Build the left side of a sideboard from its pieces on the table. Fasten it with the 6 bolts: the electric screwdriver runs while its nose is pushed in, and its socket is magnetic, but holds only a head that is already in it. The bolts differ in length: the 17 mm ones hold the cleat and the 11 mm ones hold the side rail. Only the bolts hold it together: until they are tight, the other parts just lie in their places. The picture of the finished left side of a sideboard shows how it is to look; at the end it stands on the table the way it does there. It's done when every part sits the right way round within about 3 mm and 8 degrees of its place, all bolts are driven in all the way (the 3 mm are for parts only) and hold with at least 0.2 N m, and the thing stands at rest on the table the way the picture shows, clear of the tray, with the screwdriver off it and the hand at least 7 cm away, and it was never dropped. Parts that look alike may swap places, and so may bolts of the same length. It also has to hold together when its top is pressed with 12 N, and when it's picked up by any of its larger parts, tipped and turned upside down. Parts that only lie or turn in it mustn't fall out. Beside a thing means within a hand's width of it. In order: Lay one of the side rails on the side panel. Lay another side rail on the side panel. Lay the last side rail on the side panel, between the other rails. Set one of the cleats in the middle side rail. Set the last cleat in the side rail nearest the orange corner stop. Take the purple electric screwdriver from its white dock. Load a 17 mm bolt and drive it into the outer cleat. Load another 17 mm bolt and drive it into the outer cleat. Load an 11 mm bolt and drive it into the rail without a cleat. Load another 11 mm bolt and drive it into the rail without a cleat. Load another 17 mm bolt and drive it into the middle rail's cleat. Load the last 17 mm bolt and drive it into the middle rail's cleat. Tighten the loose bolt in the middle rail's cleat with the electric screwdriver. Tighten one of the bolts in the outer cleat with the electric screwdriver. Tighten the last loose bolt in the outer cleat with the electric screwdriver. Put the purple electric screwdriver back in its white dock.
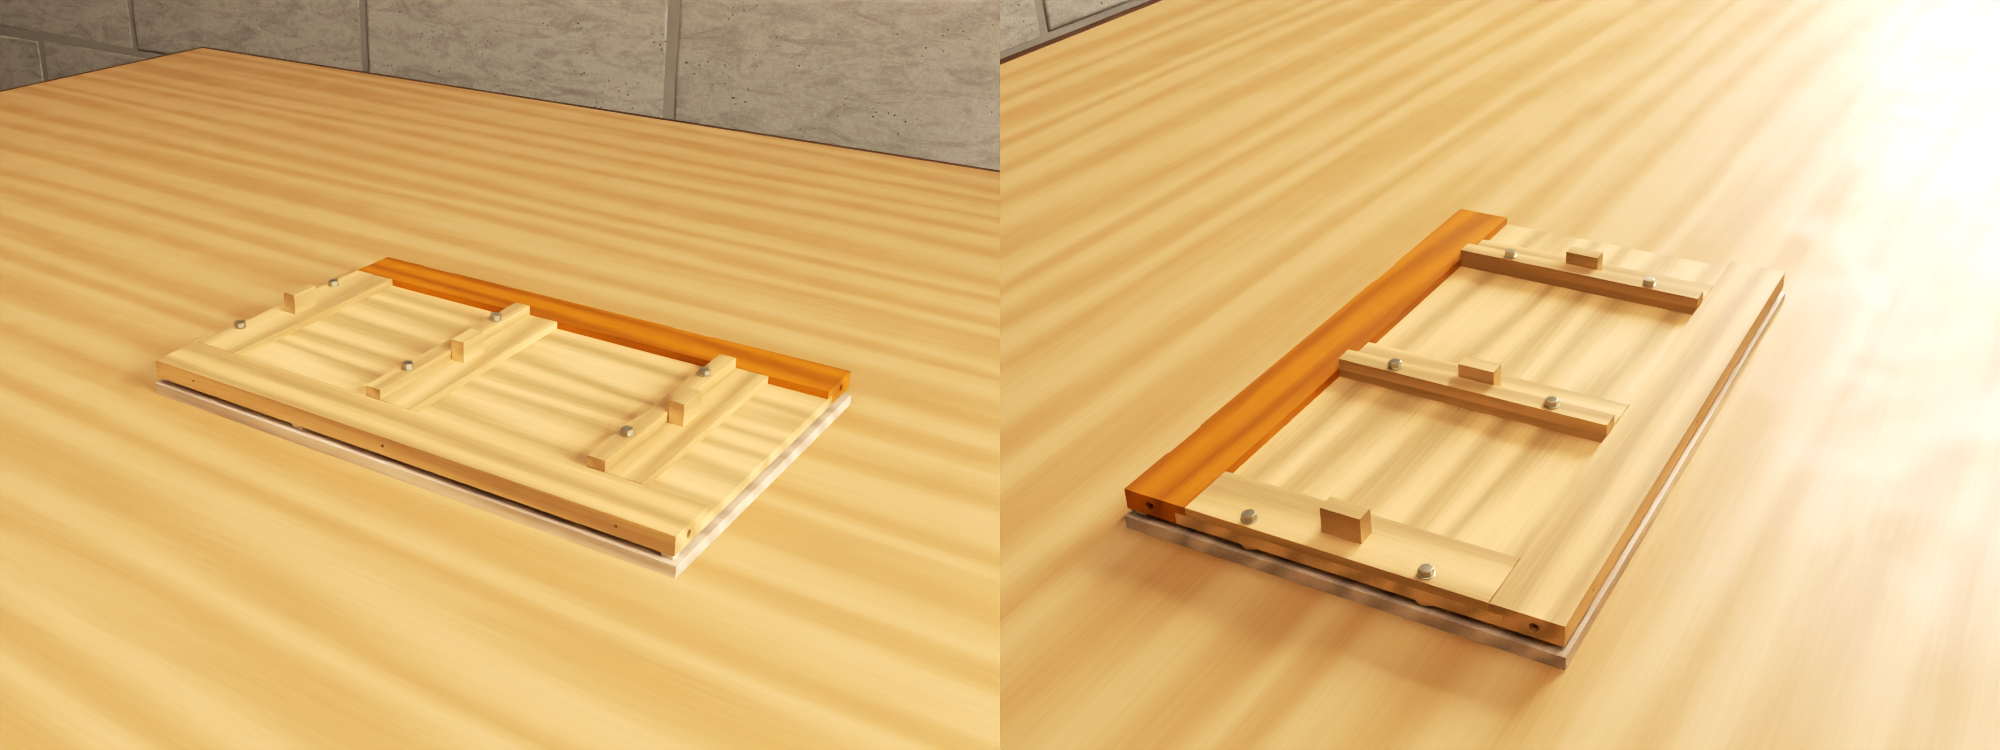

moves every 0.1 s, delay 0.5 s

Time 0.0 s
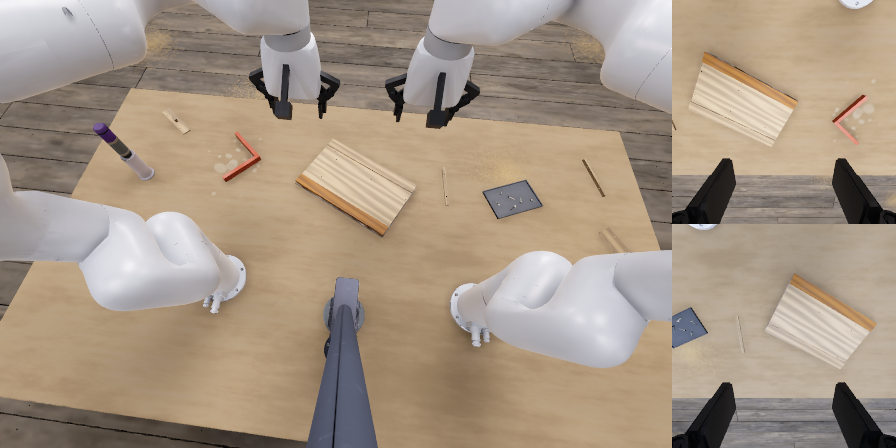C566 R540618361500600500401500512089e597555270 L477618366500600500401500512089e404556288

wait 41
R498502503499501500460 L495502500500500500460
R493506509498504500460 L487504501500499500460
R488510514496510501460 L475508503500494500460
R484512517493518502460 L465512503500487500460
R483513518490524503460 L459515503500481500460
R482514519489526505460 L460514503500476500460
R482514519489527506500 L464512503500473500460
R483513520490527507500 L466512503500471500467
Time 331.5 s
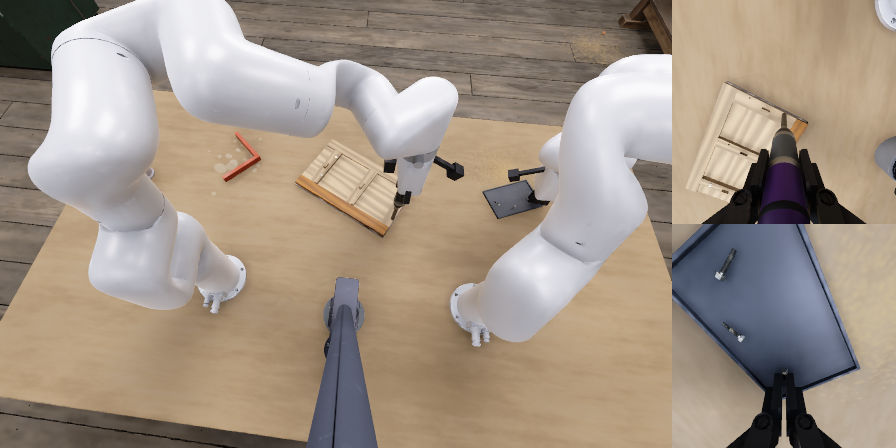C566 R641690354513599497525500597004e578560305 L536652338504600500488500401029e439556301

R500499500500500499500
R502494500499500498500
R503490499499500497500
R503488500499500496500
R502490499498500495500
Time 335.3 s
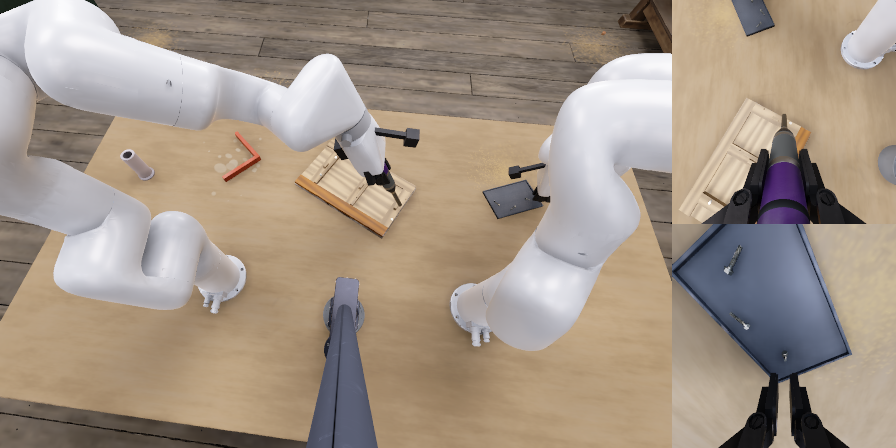C566 R642685354520598494525501597011e574559302 L525639345548587494488500401029e406556303

L524479530499500491500
L524480529500500492500
L525480531500499492500
L526480530499500492500
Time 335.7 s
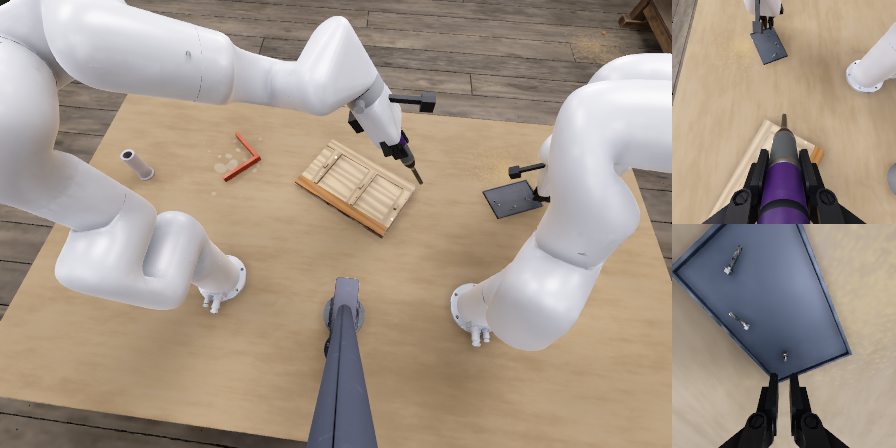C566 R642685354520598494525500597011e574559302 L534629357558581493488500401029e415555305

L526482531499500493500
L527485530500499494500e546511497
L528492524
L526498517
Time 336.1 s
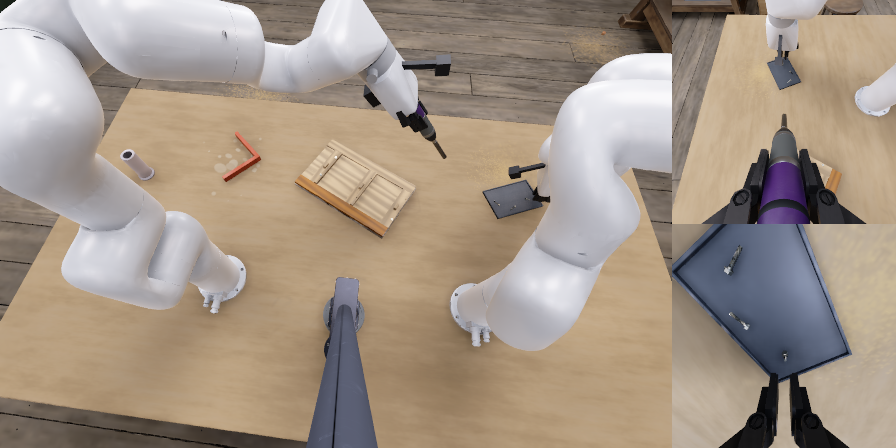C566 R642685354520598494525500597011e574559302 L545621369566574492488500401029e428555305

L519503510500500499500
L512505504
L508506501
L505505499
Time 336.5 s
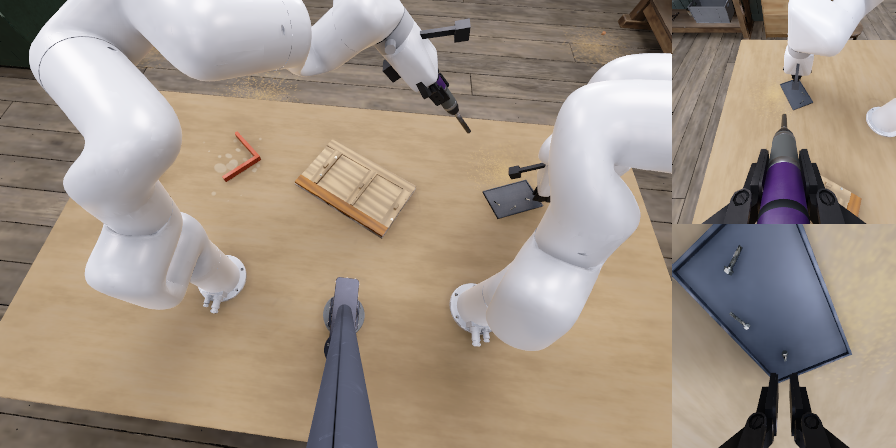C566 R642685354520598494525500597011e574559302 L558615381572569492488500401029e447559304

hold
hold
L500499500
hold
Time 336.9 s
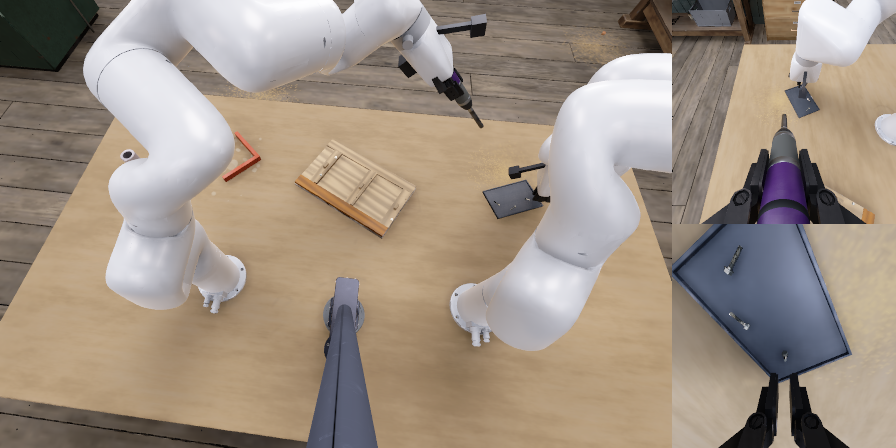C566 R642685354520598494525501597011e574559302 L562617383572569491488500401029e454562305

hold
hold
hold
hold
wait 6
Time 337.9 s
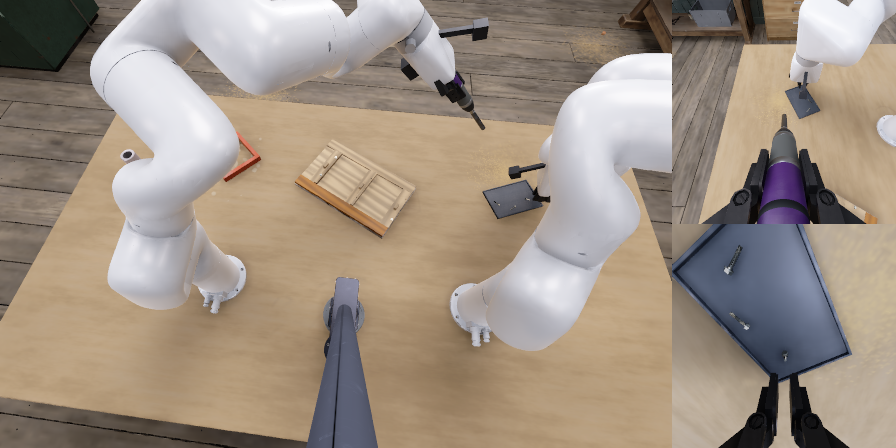C566 R642685354520598494525501597011e574559302 L563618383572569491488500401029e455563305

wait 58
R499504501500497500500
R499509502500493500500
R499511501500494500500
R500510500
R500507500
R500505500
hold
hold
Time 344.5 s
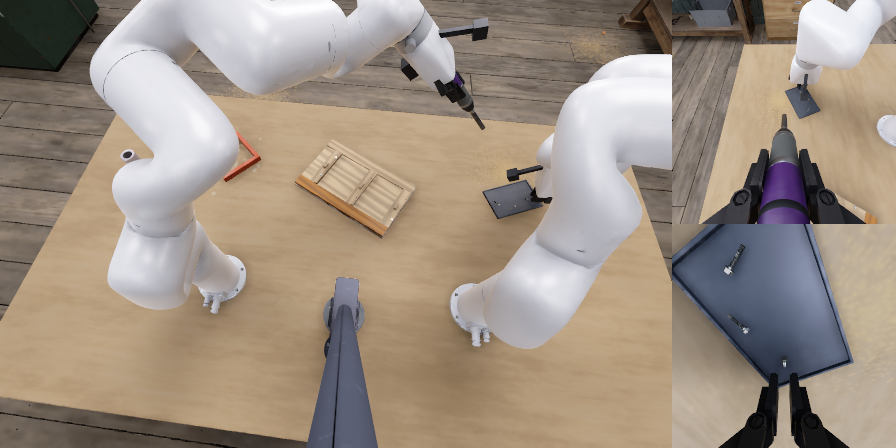C566 R642689355520598496518501598011e575560304 L563618383572569491488500401029e455563305

hold
R500500500500499500497
hold
hold
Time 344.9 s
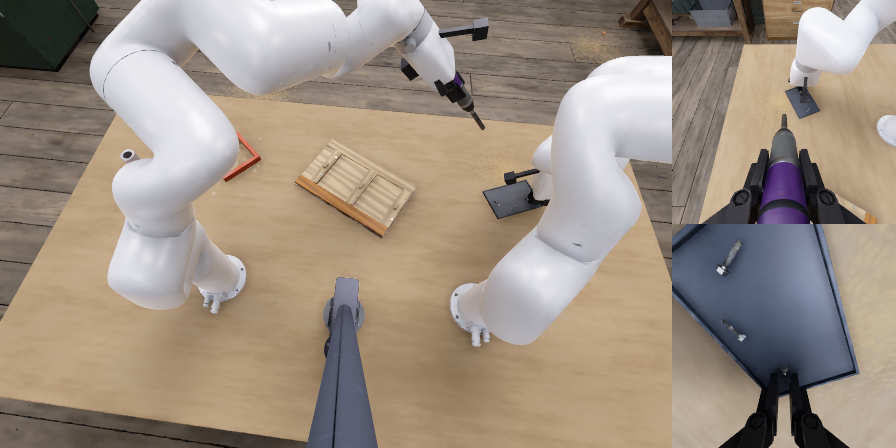C566 R642691354520598496519501598011e576561306 L563618383572569491488500401029e455563305

hold
hold
R500501500
R500502500
hold
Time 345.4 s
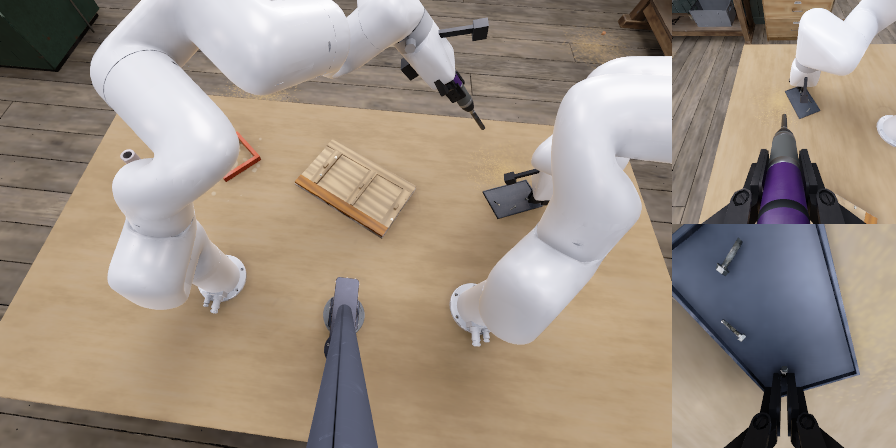C566 R642691354520598496518501598006e576561306 L563618383572569491488500401029e455563305

hold
hold
hold
hold
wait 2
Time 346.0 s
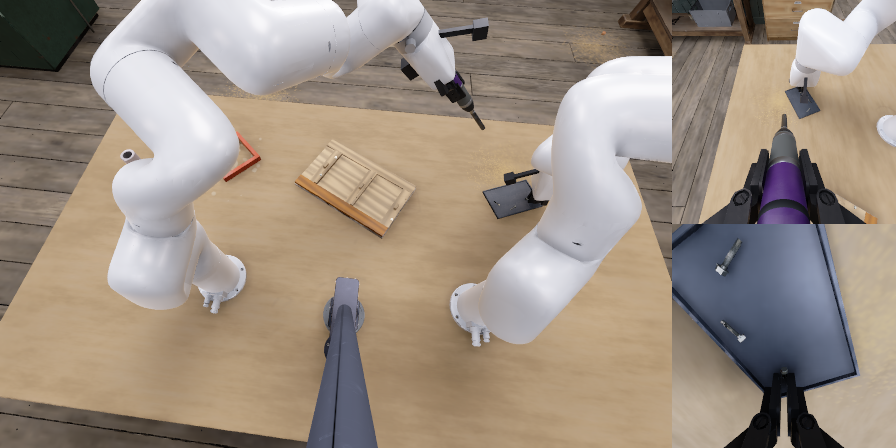C566 R642691355520598496518501598006e576561306 L563618383572569491488500401029e455563305

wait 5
R500500500
R499499500
R497499500
R497500501
R496500501
R498500501
R498501500
R500502500500500500494
hold
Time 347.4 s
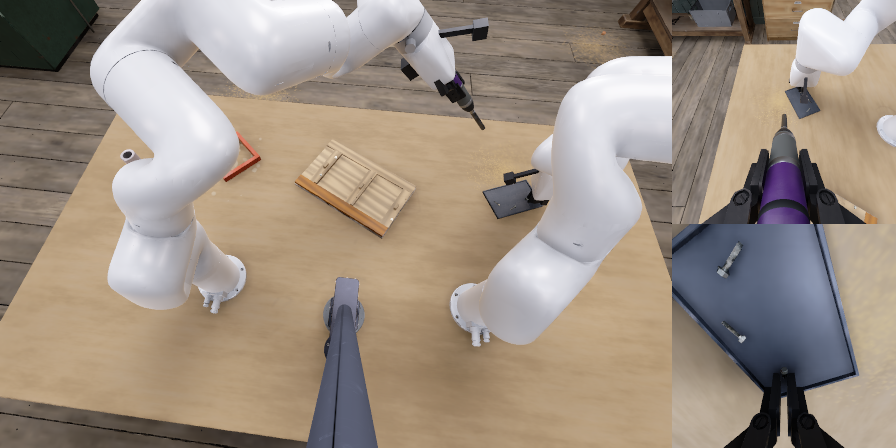C566 R641691355520598496518501598006e576560306 L563618383572569491488500401029e455563305

hold
R499498499
hold
R500502500
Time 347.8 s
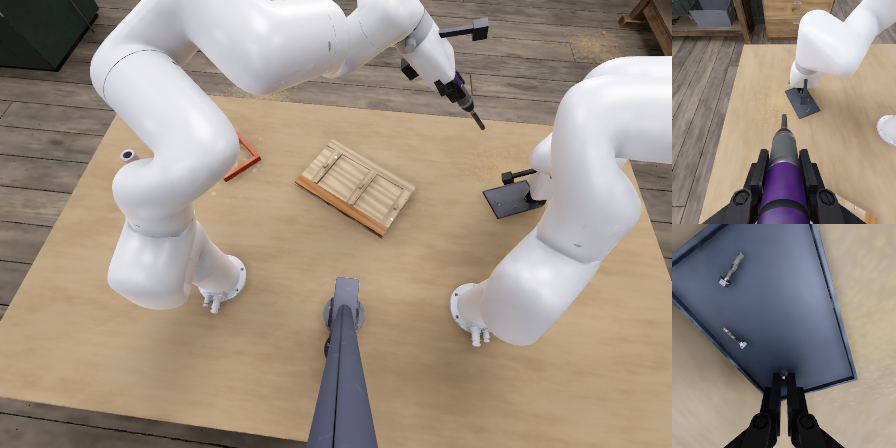C566 R640691355520598496518500598006e575560306 L563618383572569491488500401029e455563305

R501498501
R500488501
R495476503e491493479
R487466508
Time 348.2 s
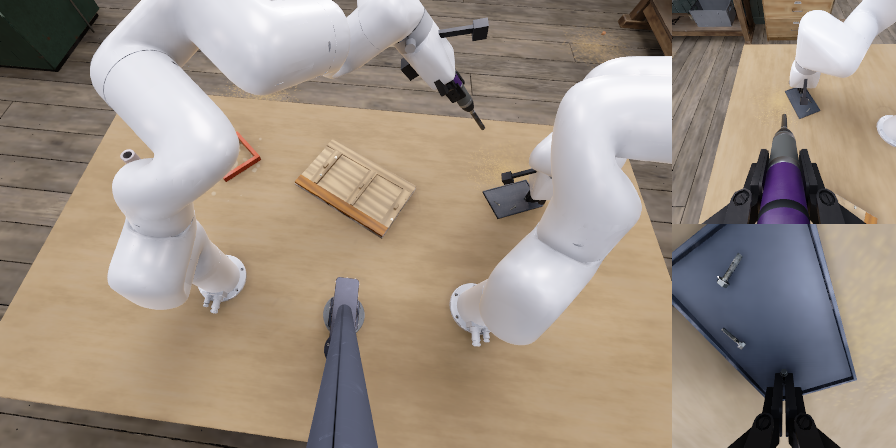C566 R640690355520598496518501598002e575560305 L563618383572569491488500401029e455563305

R478463514500500502500
R473467516501501507500
R473477515501500514500
R476482515503499520500
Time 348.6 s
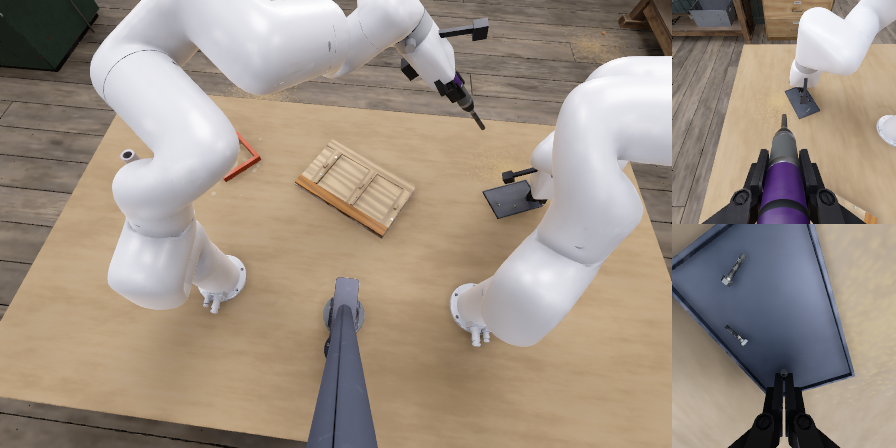C566 R640686355520598496518500598002e574559301 L563618383572569491488500401029e455563305

R477486513503499524500
R477487513504499525500
R478488514504499525500
R478488514504499525500
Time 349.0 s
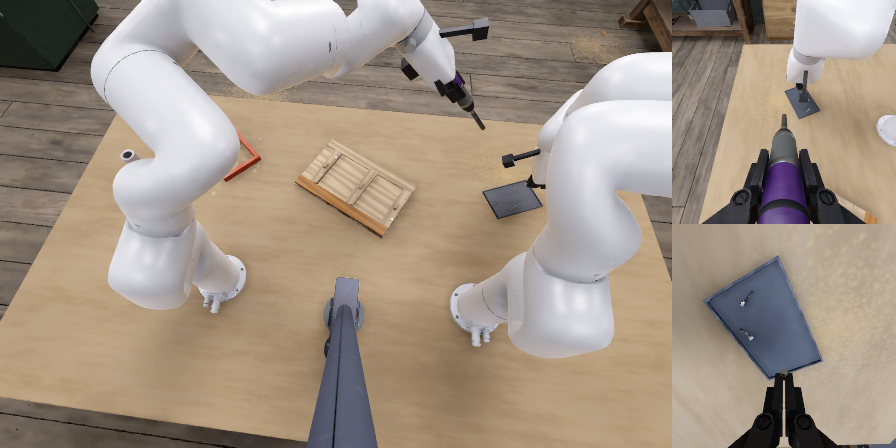C566 R631674360515599498518499598002e569557291 L563618383572569491488500401029e455563305

R478488513504499526500
R477487514504499526500
R478486514504499526500
R478485514504498525500
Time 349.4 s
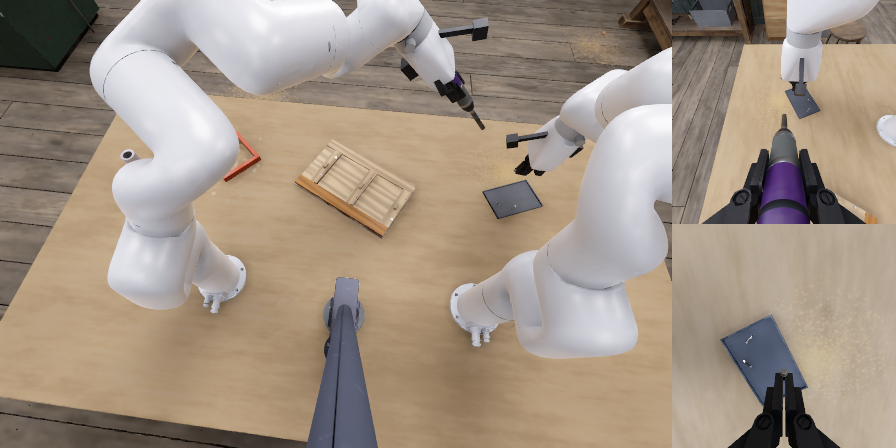C566 R620668367479598504516500599002e581555288 L563618383572569491488500401029e455563305

R478485513503498525500e550515497
R479485512503499525500
R480486510503499520500
R484487507502500513500
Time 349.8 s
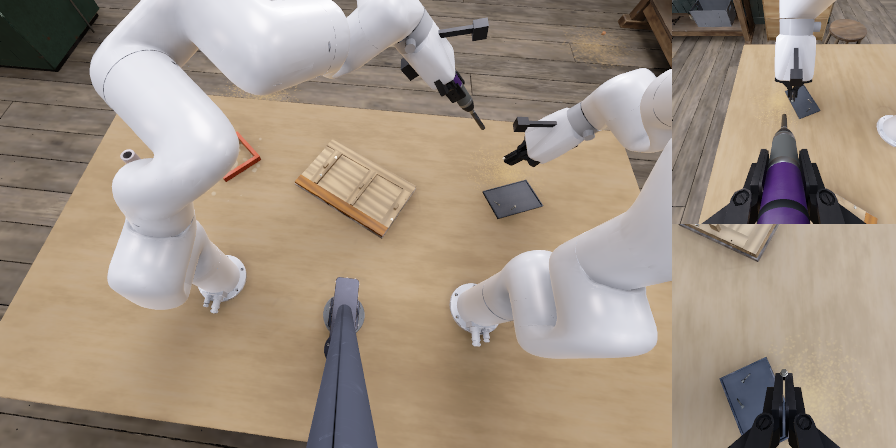C566 R613663371450586507515500599002e600556287 L563618383572569491488500401029e455563305

R487487506501499506500
R492491502
R495495501500500501500
R497498500
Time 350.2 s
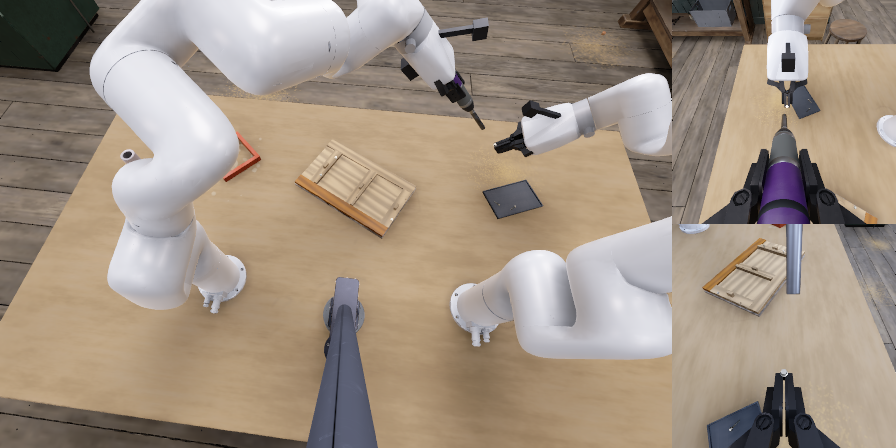C566 R604657377424564510513500599002e618563285 L563618383572569491488500401029e455563305

hold
hold
hold
hold
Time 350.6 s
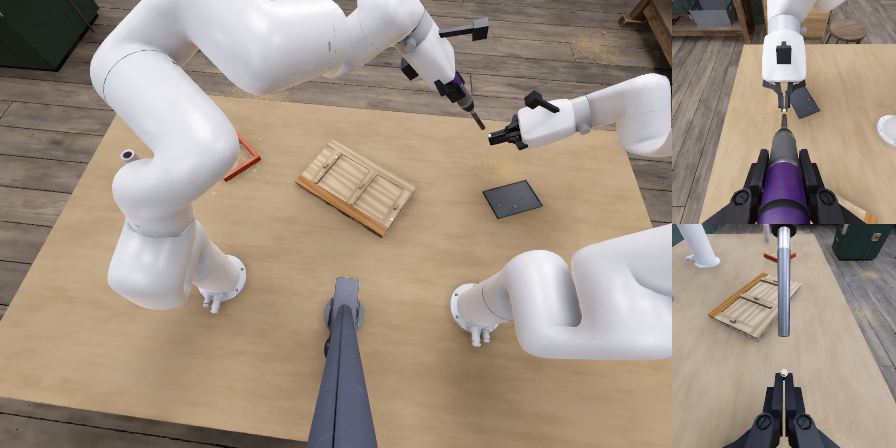C566 R599652378419557510512500599002e619563285 L563618383572569491488500401029e455563305

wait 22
L502502500
L505505500
L508508499
L508508499
L507506499
L505505500
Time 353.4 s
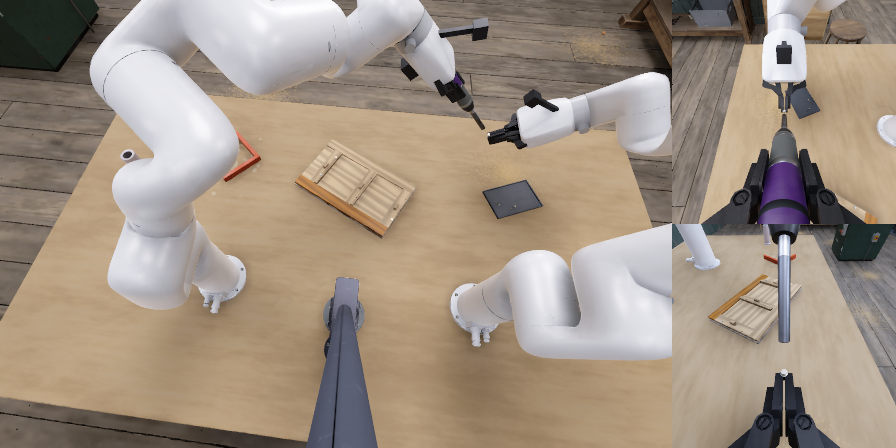C566 R599652378419557510512500599002e619563285 L563618383572569491488500401029e455563305

L505502499
L503501499
L502502498
L502503498
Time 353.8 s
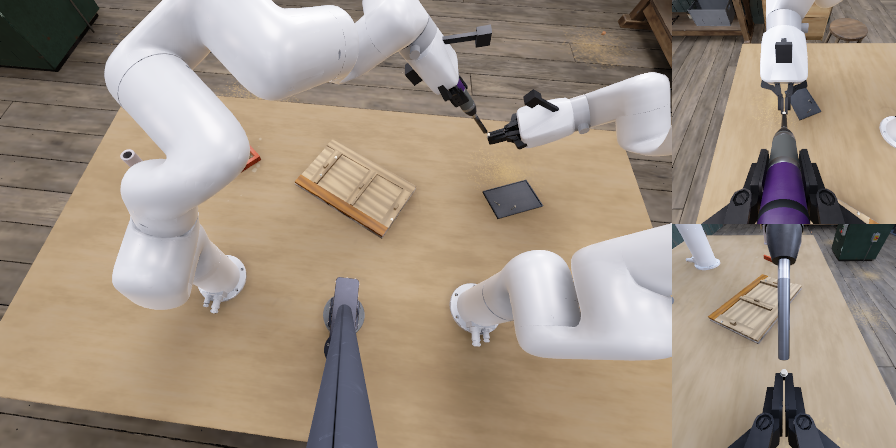C566 R599652378419557510512500599002e619563285 L566622383572569491488500401029e458564305

L503503498
L503502498
L502501498
L502500499
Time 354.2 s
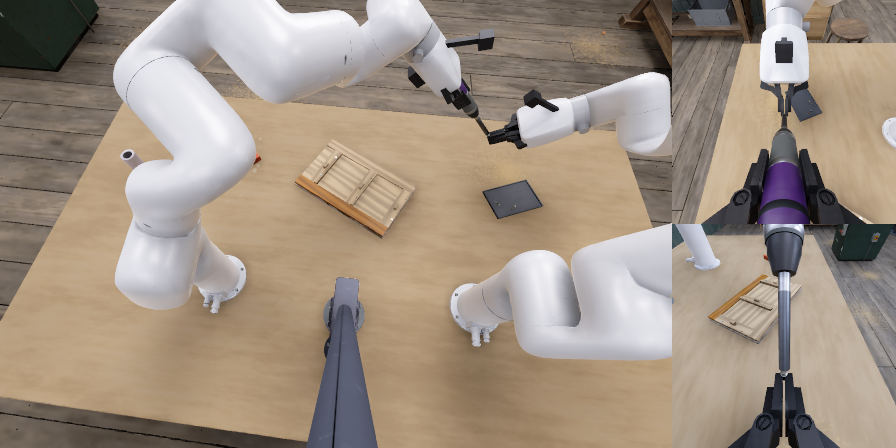C566 R599652378419557510512500599002e619563285 L568623382572569492488500401029e459565305

R499498500500500497500e489495502 L502499499
R500497500499500491500 L503499499
R500496500499500485500
R500496500498500484500
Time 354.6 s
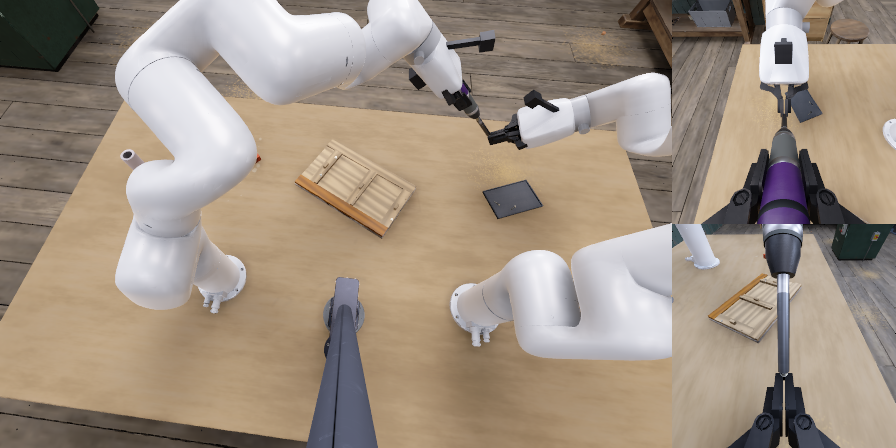C566 R599653378419558510512500599002e619563285 L568623382573568492488500401029e459565305

R499497500498499484500
R499497500498499484500
R499497500498500484500
R499496500498500484500e442499508
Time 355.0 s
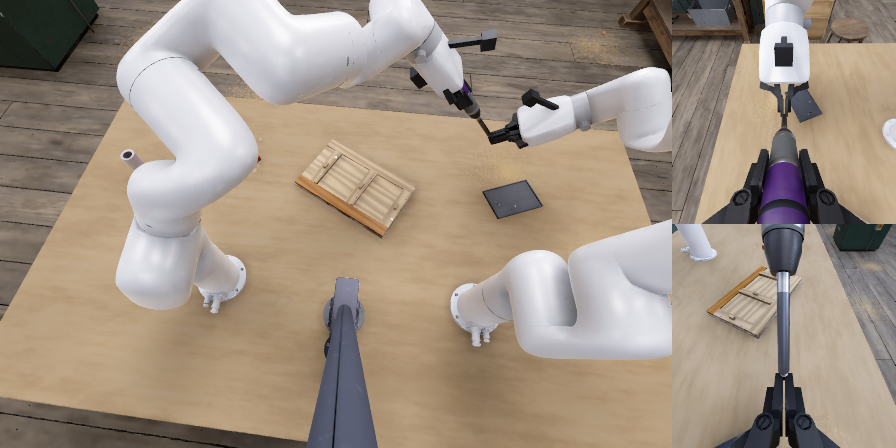C566 R599652378426567510512500599002e610559286 L569623382572569491488500401029e459565305

R499496499498500483500
R499496499498500484500
R499497500498500488500
R499498501499500494500
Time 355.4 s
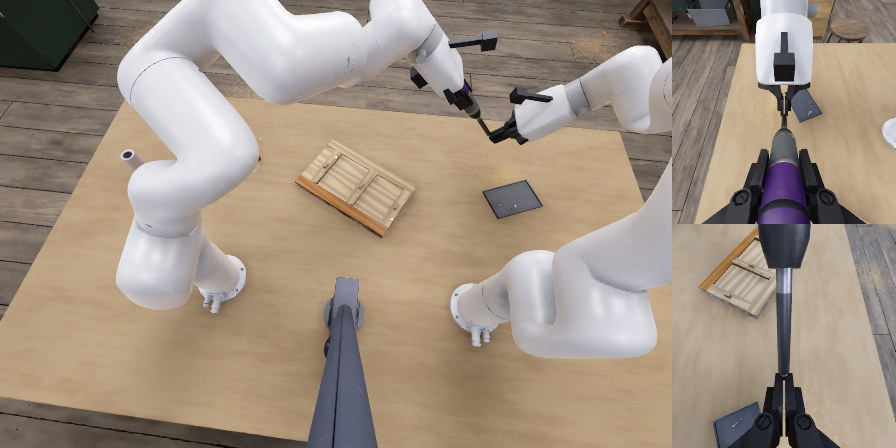C566 R600651378443582507512500599002e589555288 L569623382572569491488500401029e459565305

hold
R499499500
R499499500
hold
